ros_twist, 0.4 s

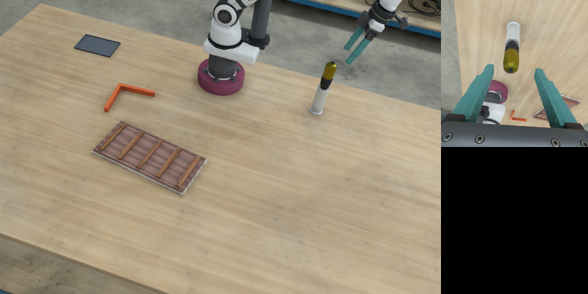R 17 400 1019, 6 -29 -95, 98 19 1, 62. Camera 1196 291 1781, -65 -14 -75, -31 95 9

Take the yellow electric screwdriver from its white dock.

twist: {linear: {x: -0.010, y: -0.016, z: -0.108}, angular: {x: 0.00, y: 0.00, z: 0.00}}
gripper: {position: 0.062}
